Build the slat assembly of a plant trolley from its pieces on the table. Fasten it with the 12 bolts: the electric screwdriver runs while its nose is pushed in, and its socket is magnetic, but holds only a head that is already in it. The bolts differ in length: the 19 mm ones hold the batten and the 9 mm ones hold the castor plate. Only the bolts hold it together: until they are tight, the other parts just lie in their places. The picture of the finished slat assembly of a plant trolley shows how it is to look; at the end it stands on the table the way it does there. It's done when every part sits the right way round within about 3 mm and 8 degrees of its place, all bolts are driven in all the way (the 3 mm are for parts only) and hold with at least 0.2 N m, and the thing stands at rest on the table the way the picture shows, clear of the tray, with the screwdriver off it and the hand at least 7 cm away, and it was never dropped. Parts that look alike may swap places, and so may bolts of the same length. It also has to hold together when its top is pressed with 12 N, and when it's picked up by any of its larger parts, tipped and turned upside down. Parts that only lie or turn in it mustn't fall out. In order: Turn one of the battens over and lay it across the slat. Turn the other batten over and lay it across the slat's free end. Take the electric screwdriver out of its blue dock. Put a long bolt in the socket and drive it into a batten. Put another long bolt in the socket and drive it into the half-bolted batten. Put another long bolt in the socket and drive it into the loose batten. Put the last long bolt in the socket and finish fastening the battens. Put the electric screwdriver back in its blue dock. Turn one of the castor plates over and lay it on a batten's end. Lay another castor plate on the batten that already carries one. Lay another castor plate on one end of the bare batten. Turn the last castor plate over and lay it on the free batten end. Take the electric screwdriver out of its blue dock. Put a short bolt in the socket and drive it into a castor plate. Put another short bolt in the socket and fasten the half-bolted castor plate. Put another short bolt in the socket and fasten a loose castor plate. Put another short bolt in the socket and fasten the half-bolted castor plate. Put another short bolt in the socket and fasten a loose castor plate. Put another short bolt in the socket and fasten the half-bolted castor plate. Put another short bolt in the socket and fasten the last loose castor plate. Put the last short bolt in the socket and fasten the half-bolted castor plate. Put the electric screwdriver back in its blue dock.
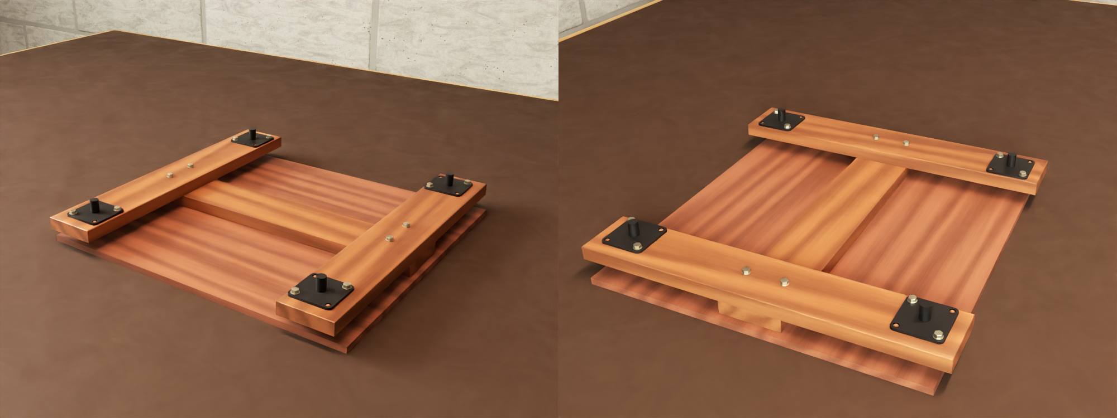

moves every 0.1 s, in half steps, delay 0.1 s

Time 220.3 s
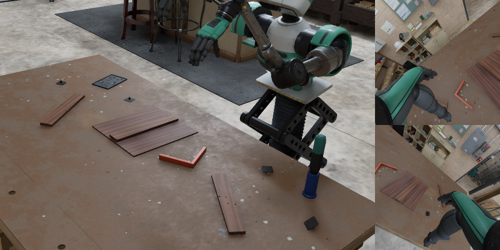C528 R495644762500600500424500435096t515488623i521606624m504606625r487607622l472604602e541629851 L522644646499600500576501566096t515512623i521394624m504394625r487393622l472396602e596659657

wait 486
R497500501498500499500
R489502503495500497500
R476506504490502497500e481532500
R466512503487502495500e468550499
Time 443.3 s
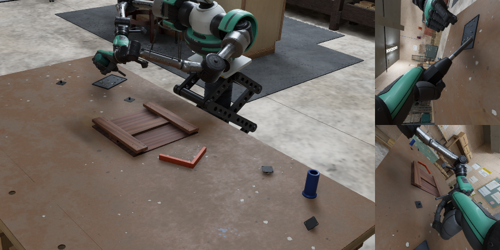C528 R439708784491592463522466409000t518540606i520553607m507544564r490542557l479541552e430668908 L417700736437577489542522412000t537435602i520466573m505467572r491472570l480472568e534687733

R509508489492478505500
R509508489493478503500
R509508489495478504500 Lt496491495l498489477
R510506487494476506500
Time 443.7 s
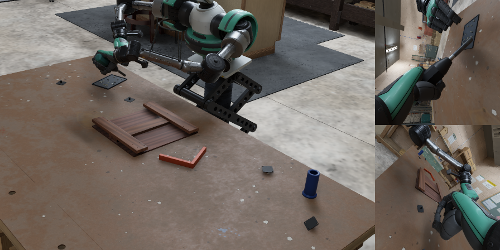C528 R440710781495590457539462416000t518540606i520553607m507544564r490542557l479541552e429670905 L417700736437577489542522412000t537435602i520466573m505467572r491472570l480472568e534687733

R510508487492478505500
R510508487492478505500
R510508487492478505500
R510508487494478506500 Li501492480
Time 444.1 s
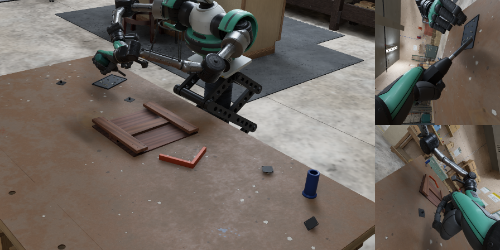C528 R443712778499588452554460426000t518540606i520553607m507544564r490542557l479541552e428674902 L417700736437577489542522412000t536435602i520466573m505467572r491472570l480472568e534687733

R510510487494478506500
R509510489492478505500e496514476
R507510488492478505500
R507510488494478506500
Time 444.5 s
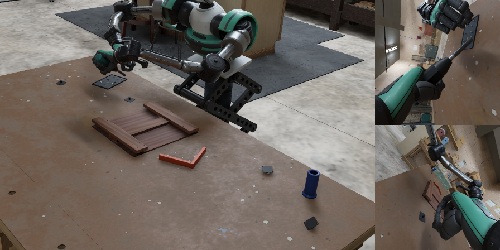C528 R444714776503586449565459436000t518540606i520553607m507544564r490542557l479541552e427678897 L417700736437577489542522412000t536435602i519466573m505467572r491471570l480472568e534687733

R507510488494478506500 Lt497491494
R507510488492478505500
R507510488492478505500
R506510490494478506500
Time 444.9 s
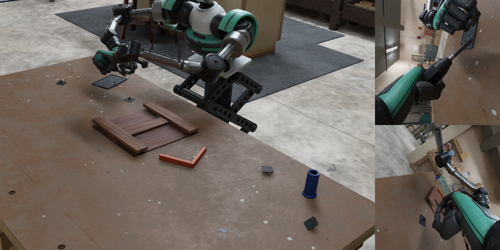C528 R446716773510583445577459451000t518540606i520553607m507544564r490542557l479541552e427682891 L417700736437577489542522412000t536435602i519466573m505467572r491471570l480472568e534687733

R506510490495478504500 L502496501501500498500
R507510488495478504500
R505508487494478506500 Lt498491495
R504502486495482504500
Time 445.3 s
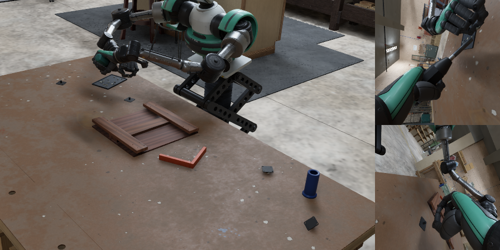C528 R448719770516581444585460466000t518541606i520553607m507544564r490542557l479541552e426685885 L417700736437577489542522412000t536435602i519466573m505467572r491471570l480472568e534687733

R499496483496488502500
R491486480
R487480478e497488475 Li502492480
R492484486 Ll498489478
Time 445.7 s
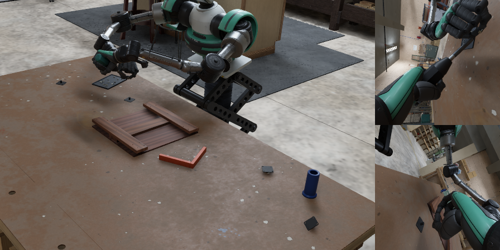C528 R447718766520580443589461476000t518541606i520553607m507544564r490542557l479541552e426687879 L417700736437577489542522412000t537435603i519466573m505467572r491472570l480472568e534687733

hold
hold
Lt497490494
hold
hold
Lt497490493
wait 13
Lr498487477
hold
hold
hold
hold
hold
R500496500
R499494497 Ll497489478
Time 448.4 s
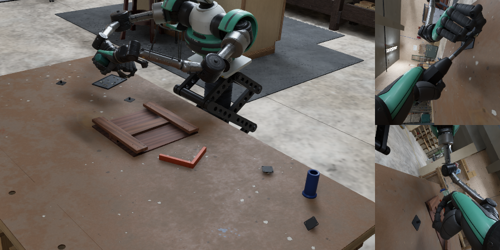C528 R446716764520580443589461476000t518541606i520553607m507544564r490542557l479541552e426685877 L417700736437577489542522412000t537435602i520466573m505467572r491472570l480472568e534687733

R498494496
R498496499 Lt496491494
Li501492480
Ll498489478
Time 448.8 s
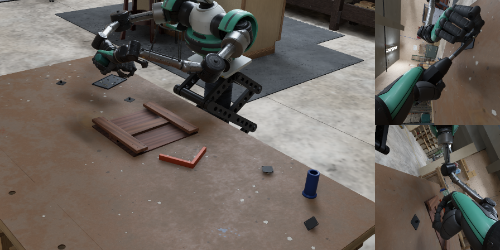C528 R445715764520580443589461476000t518541606i520553607m507544564r490542557l479541552e426685876 L417700736437577489542522412000t536435602i520466573m505467572r491472570l479472568e534687733

Lt497491495
R502498501
hold
hold
hold
hold
hold
Lm500492482
Ll498489477
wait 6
Lr498487478
hold
hold
hold
hold
Li502492481
R502498501501502503500
R503500502505506508500 Lt498491494m499492482
R503500502509510512500
R503500502508512514500
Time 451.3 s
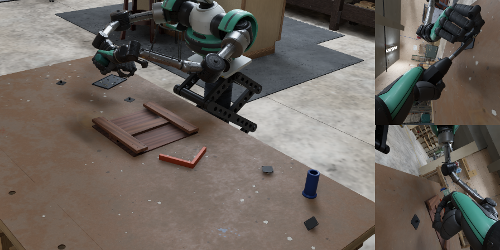C528 R445716764517581444589463473000t518541606i520553607m507544564r490542557l479541552e426684877 L417701736437577489542522412000t537435602i520466573m506467572r491472570l480472568e534687733

R502498501505510510500
R502500501504506505500
hold
hold
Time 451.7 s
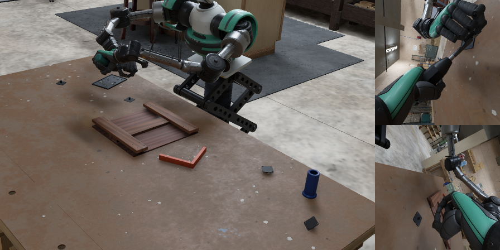C528 R445716764507585447589471466000t518541606i520553607m507544564r490542557l479541552e425681878 L417700736437577489542522412000t537435602i520466573m505467572r491472570l480472568e534687733

hold
hold
Lt497491494
hold
hold
hold
hold
Lt497491495
Li501492480
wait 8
Lt496491494
Ll498489478
hold
hold
Li502492480
hold
R498496499
R497494498 Lt497491495
R496492495 Lr499487477
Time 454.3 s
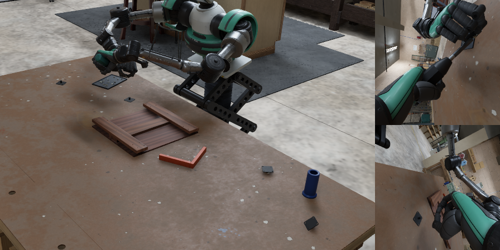C528 R445716764507585447589471466000t518541606i520553607m507544564r490542557l479541552e425681878 L417700736437577489542522412000t536435602i519466573m505467572r491472570l480472568e534687733

R497494493498498499500
R500494496
hold
hold
